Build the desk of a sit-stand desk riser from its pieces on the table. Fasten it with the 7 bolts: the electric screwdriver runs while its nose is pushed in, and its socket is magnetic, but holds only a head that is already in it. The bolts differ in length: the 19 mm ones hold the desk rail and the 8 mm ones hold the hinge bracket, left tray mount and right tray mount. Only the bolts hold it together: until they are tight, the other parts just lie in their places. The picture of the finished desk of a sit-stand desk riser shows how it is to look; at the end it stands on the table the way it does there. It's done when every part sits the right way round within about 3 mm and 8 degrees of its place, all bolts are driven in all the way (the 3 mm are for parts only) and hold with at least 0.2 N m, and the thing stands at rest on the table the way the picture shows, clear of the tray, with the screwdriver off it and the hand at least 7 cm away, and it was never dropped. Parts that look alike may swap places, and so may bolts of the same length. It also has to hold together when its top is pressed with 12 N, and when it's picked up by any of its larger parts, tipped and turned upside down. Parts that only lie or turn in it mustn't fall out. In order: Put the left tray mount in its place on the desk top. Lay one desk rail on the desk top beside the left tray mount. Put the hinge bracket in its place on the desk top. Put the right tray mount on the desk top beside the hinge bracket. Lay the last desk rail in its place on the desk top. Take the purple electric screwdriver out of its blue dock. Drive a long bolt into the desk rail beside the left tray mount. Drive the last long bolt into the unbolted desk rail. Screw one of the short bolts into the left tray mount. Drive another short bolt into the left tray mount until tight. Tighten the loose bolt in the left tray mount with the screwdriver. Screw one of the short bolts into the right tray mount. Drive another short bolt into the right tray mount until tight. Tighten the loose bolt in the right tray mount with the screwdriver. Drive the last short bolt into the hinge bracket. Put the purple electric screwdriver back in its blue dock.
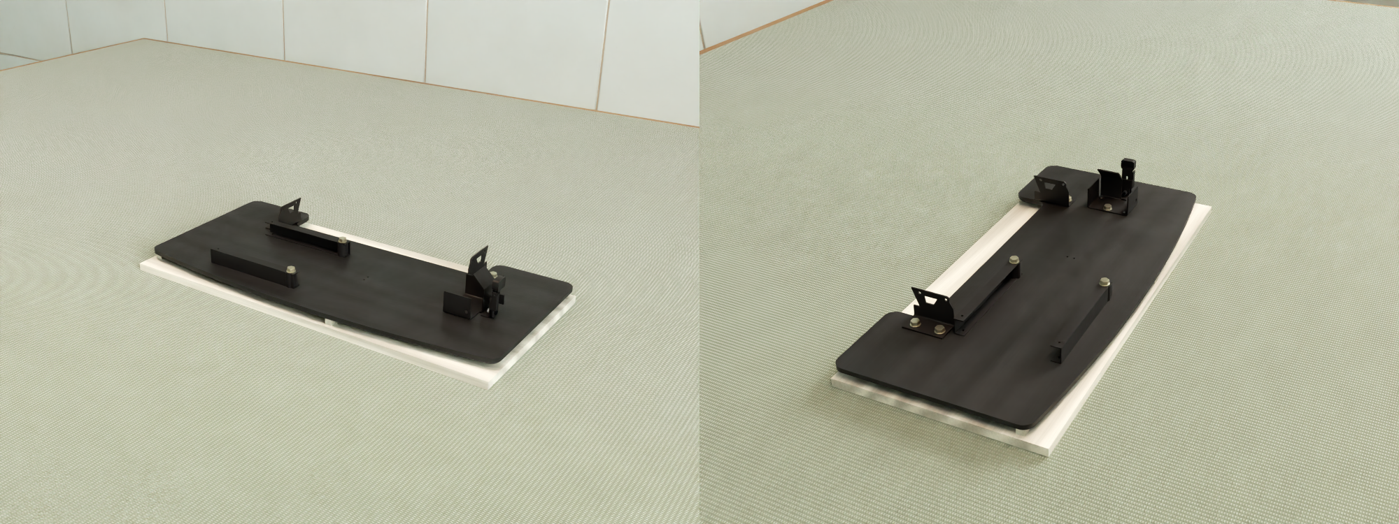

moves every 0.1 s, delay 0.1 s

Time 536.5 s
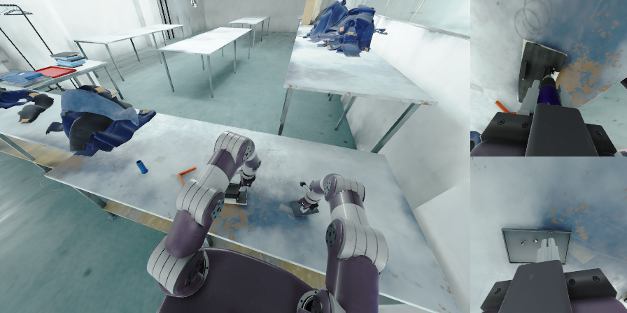C546 R597719352500600500409500459002e581607312 L509690372480597510504511401037e499579329

L510503493504500506500
L511503493504501506500
L511503493504501507500
L510503494503500507500
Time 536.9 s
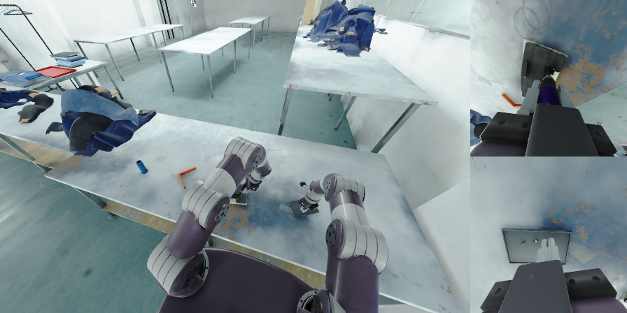C546 R597719351500600500409500459002e581607312 L513691370467593517501519402037e506583326

L508502494503500505500
L505499495502500503500
L503496497501500502500
hold
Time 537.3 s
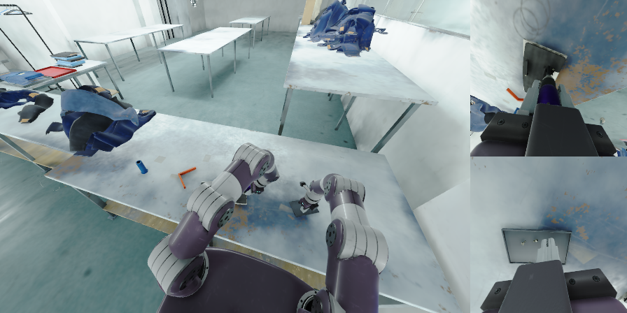C546 R597720351500600500409500459002e581607312 L516692368461590520500522403037e510585324

hold
hold
hold
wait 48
R497498500501499501500 L501493498
